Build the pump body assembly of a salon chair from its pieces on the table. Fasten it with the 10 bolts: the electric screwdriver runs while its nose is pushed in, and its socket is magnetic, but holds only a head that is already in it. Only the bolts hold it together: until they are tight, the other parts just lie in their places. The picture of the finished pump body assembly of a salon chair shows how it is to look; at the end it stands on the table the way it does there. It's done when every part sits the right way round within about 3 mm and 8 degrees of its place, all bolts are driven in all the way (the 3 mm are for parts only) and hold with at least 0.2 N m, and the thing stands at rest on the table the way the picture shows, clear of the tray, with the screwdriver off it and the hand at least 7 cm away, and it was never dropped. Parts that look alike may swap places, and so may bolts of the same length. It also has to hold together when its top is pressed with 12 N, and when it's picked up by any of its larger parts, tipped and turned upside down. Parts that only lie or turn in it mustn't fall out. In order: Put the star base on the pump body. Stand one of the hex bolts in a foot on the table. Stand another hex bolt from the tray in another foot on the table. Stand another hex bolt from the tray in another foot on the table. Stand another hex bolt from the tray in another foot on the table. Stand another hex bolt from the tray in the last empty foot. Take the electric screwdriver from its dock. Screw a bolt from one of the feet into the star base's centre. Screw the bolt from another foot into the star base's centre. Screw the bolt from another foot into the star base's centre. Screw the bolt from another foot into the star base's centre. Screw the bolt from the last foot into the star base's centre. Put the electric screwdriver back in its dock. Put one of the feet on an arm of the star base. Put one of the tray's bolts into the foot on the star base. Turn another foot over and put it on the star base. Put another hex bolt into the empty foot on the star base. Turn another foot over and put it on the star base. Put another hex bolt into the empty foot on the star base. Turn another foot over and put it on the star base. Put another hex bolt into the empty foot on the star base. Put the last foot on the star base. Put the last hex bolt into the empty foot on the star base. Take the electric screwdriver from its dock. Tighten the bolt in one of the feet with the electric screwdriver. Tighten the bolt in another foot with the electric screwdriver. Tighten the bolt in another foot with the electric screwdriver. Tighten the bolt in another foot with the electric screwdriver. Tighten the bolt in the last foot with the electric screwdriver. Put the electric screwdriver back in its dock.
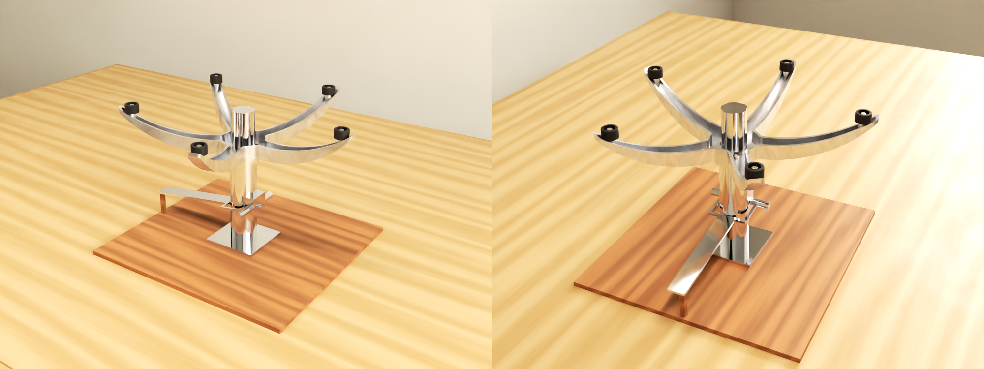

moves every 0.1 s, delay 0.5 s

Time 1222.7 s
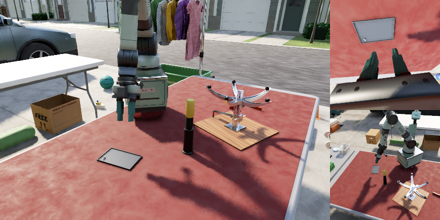C523 R462597451497593462596492474034e471464502

R486530496499498502500
R493523497
R497515499
R499509500
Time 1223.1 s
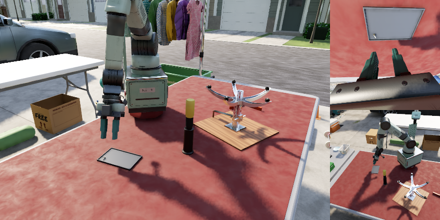C523 R447613445495591459598497482034e463478487

hold
hold
hold
hold
